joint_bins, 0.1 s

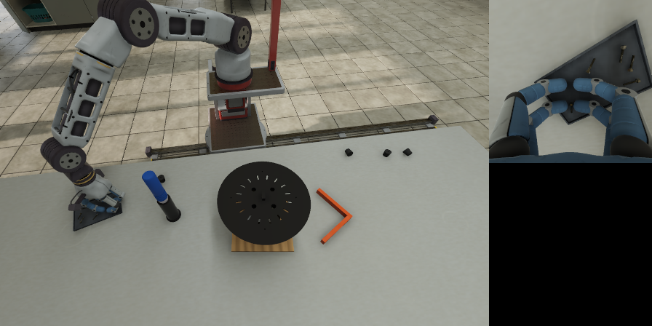R joints 43 62 69 3 46 56, 827 -484 2, 8 -1 -100, -20 -98 0, 8, tips 18 -12 131, 18 12 131, -18 12 130, -18 -13 130. Torso joints 380. Base. Camera 1235 -56 672, -62 6 -78, 13 99 -3

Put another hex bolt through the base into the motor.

128 128 128 128 128 128 4 128 128 128 128 128 128 128 128 128 128 128 128 128 128 128 128
